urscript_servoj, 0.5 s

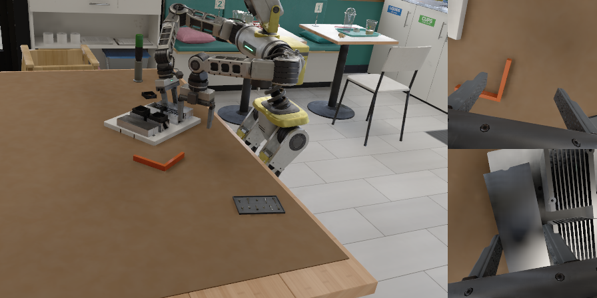R joints 102 41 -122 108 -72 59 108, 378 -137 52, -17 21 -96, 78 63 0, 59. L joints 111 57 -112 109 -81 82 -86, 420 259 152, 0 0 -100, -71 70 0, 100. Torso joints 343. Base. Camera 989 1704 818, -39 -81 -44, -92 38 11
servoj([1.7846, 0.7173, -2.1309, 1.8906, -1.2583, 1.0264, 1.8785]) # right
rq_move(117) # right
servoj([1.9414, 1.0009, -1.9566, 1.9050, -1.4089, 1.4385, -1.4995]) # left
rq_move(22) # left
set_torso([0.343])
set_base([0.000, 0.000, 0.0000])

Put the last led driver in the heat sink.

servoj([1.7766, 0.7178, -2.1292, 1.8836, -1.2535, 1.0238, 1.8691]) # right
rq_move(83) # right
servoj([1.9392, 1.0006, -1.9571, 1.9006, -1.4086, 1.4373, -1.5036]) # left
set_base([0.000, 0.000, 0.0001])
